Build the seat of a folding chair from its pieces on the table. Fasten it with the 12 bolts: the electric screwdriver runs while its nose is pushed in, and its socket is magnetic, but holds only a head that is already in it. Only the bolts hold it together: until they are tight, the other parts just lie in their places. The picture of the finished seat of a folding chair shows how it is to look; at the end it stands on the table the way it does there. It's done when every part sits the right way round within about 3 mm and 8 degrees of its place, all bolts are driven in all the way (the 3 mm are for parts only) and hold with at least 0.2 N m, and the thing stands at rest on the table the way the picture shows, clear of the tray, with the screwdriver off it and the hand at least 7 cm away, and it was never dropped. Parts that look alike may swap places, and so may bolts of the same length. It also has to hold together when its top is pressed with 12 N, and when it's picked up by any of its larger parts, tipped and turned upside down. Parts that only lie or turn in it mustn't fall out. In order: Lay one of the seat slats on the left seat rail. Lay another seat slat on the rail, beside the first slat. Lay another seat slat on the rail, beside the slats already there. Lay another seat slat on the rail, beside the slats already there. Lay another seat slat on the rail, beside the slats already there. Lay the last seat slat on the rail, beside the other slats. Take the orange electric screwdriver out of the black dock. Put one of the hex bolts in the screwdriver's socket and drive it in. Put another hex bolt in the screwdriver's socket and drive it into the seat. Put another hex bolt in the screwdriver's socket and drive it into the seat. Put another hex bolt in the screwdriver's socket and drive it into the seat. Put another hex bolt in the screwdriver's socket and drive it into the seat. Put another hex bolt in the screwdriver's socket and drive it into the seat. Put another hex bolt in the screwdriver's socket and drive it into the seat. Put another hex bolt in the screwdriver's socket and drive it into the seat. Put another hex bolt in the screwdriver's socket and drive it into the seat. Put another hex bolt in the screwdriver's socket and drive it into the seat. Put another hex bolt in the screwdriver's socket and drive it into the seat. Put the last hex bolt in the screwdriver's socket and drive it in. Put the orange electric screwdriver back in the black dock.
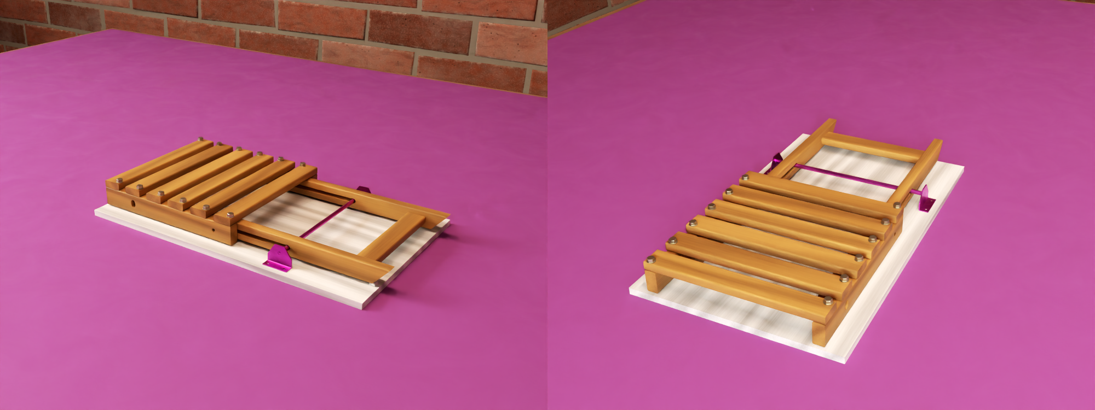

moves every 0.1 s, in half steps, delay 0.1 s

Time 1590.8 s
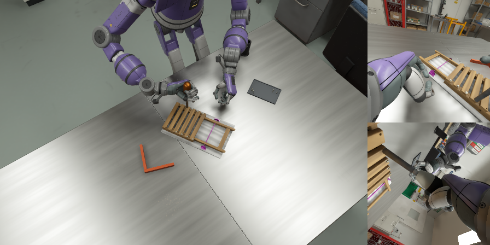C563 R508735394574503433567505574000t535565603i520537570m506535569r491532563e409708459 L532762409441571462445499584003t517466607i518440608m507457574r490460566e565736521

hold
Rt498508494r499512489
hold
hold
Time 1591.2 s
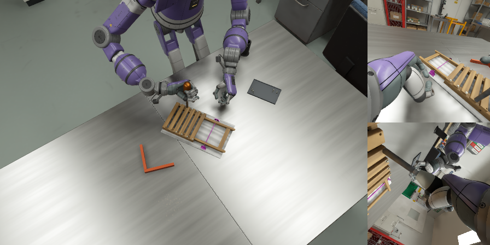C563 R508735394574503433567505574000t535565602i520537570m506535569r491532563e409708459 L532762409441571462445499584003t517466607i518440608m507457574r490460566e565736521

hold
hold
hold
hold
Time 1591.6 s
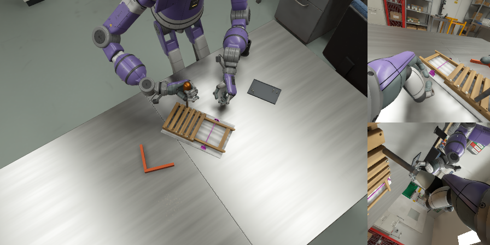C563 R508735394574503433567505574000t535565602i520537570m506535569r491532563e409708459 L532762409441571462445499584003t517466607i518440608m507457574r490460566e565736521

Rr498512490
Rm499510487
hold
hold
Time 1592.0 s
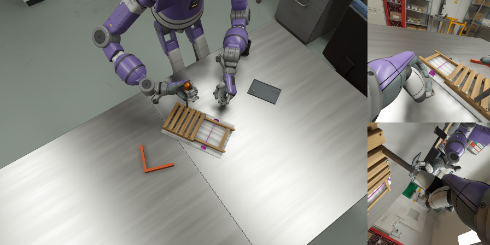C563 R508735394574503433567505574000t535566601i520537570m505535569r490532563e409708459 L532762409441571462445500584003t517466607i518440608m507457574r490460566e565736521

hold
Rt499508494m500510487
hold
hold
Rr499512490
Rt498507495
Rm501510487
hold
Rt498507496r500512490
hold
hold
hold
hold
hold
Rm500510487
Rr499512489
hold
hold
hold
Rt499507496
Rr498512490
hold
Rt498507495
hold
hold
hold
hold
Rm499510487
Rr499512490
hold
hold
hold
Rm500510487
hold
hold
Ri501508484
hold
Rm501510487r500512490
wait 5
Rr499512490 L506498501
R500506498500500498500 L516496503501502496500e520496502
R503506493506500499500 L535492509502504490500
R505506487512502502500m500510488 L552488514505506485500t500501500
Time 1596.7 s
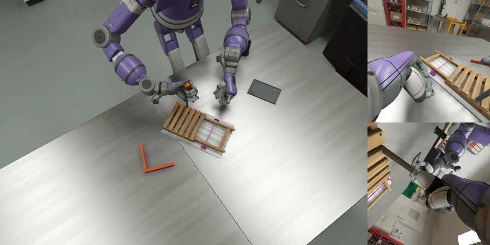C563 R508735394575503434566504575000t535565602i520537570m506535569r491532563e409708458 L534762409442572462446500584003t517466607i518440608m507457574r490460566e569736521

R506508481515502505500 L573482522508508479500
R508510477519500506500 L590480529511510474500i500499500e584468510
R511512474523500506500i502508485 L602480532511510472500
R511514472525502507500 L604484530511512472500
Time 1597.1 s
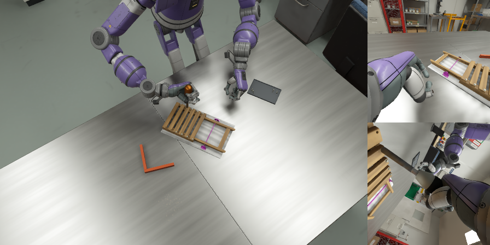C563 R510736390574515435566498575000t535565602i520537570m506535569r491532563e409704451 L550759415453583470451504587004t517467607i518439608m507457574r490460566e584730523

R511514474525502509500t498507496r498512490 L606490530511512472500
R509512475523500506500 L607498535511512472500
R508508477521500506500 L609504537512512470500
R507502483517502505500 L609508537512512470500e560450528
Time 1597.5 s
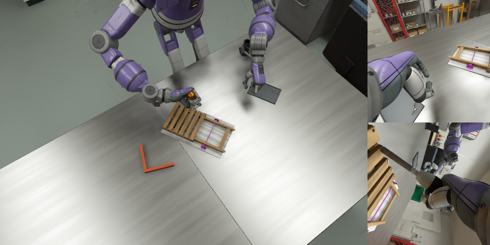C563 R511740385573530438567489573000t535565602i520537570m506535570r491532564e411701443 L573757422469593479459506591004t517467607i518439608m507457574r490460566e598721528

R504496489511502504500t498507496m499510487 L609512535510512471500
R501490494508500501500 L604516532510510471500
R498484498r499512489 L592524530511510474500
R498484500504500503500 L575526524508508477500
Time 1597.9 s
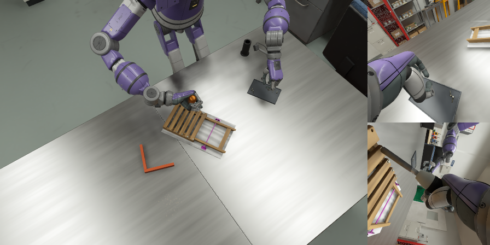C563 R512739383572535440567485572000t535565602i520537570m505535569r491532563e412699441 L596760429488599488468508595004t517467607i518439608m507457574r490460566e607712532

R498488502 L555536519505506485500
L535542511504504491500
L519542506503502494500
Rt498507495m500509487 L506534501
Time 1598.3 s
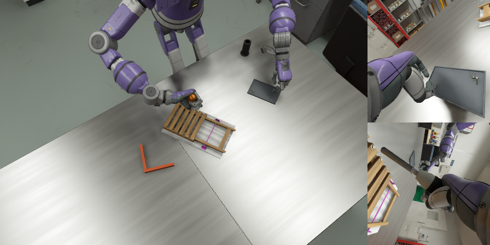C563 R512737383572536440568485572000t535565602i520537570m505535569r491532563e411698440 L607769432498600492473507596004t517467607i518439608m507457574r490460566e608712533

Rr499512490 L500526500
L498516500
hold
Ri501509485
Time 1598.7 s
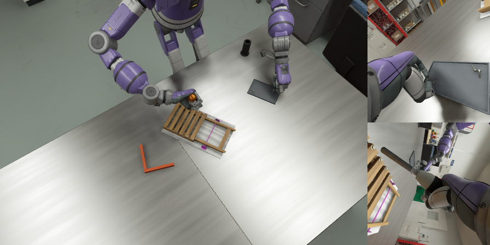C563 R512737383572536440568485572000t536565602i520537570m505535569r491532563e411698440 L607772432498600493473507596004t517467607i518439608m507457574r490460566e607713533

Rm501510487 L500500500
hold
hold
hold
hold
hold
Rm500509487
hold
hold
hold
hold
Rt499507496
hold
Rm499509487
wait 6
Rm500509486
hold
hold
hold
hold
Rt498508495
Rm501510487
Ri502508485
hold
Rt498507495
hold
Rm500510487
hold
hold
Rr499512491
hold
hold
hold
Rm499510487
hold
hold
Rr499512490
hold
L498504500502496500500
L494508497504492501500
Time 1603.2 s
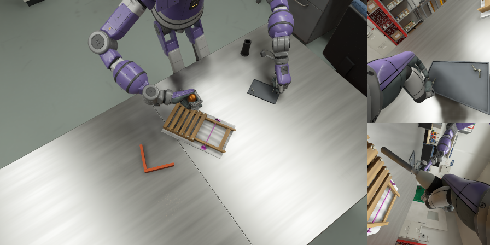C563 R512737383572536440568485572000t536566602i520537570m505535569r491532564e411698440 L607772432498600493473507596004t517467607i518439608m507457574r490460566e606713533

Rm500510487 L493510497506490501500
Rt498506496 L493508497507490503500
L494508497508492501500
L494510497506494501500
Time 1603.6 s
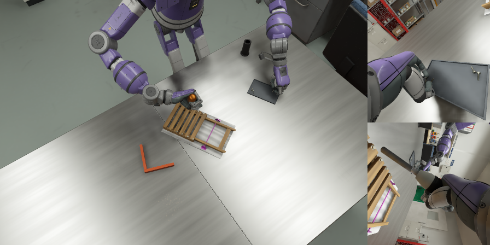C563 R512737383572536440568485572000t536565602i520537570m505535569r491532564e411698440 L605774432497600497466502594004t517467607i518439608m507457574r490460566e604715530

L496512499
L498514500
L500514502
L500512502
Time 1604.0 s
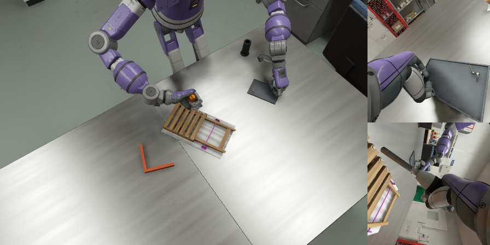C563 R512737383572536440568485572000t536565602i520537570m505535569r491532564e411698440 L605777431497600499465500594004t517467607i518439608m507457574r490460566e603716529

Ri501509485 L500500500
Rr498512490
hold
hold
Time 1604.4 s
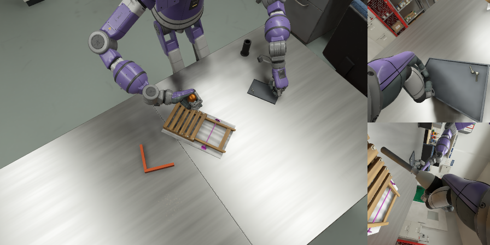C563 R512737383572536440568485572000t535565602i520537570m505535569r490532564e411698440 L605777431497600499465500594004t517467606i518439608m507457574r490460566e603716529

hold
Rm501510487
Rr499512490
Rt498506497 L500500502t501501500
L502504502498498500500
L502508502t500498500i500502500
Rm500510487 L502510502t500498499
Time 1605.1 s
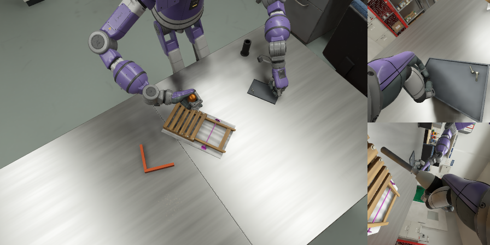C563 R512737383572536440568485572000t535565603i520537570m506535569r491532564e411698440 L605777431497600498464501593004t518467606i518439607m507457574r490460566e603717529

L500510502500500500500t500496499i500503499m500500498r500500498
L500508502t501494498i501505498m500500497r500500497
Lt500494498m500500497r500500497
Lm500500497r500500497
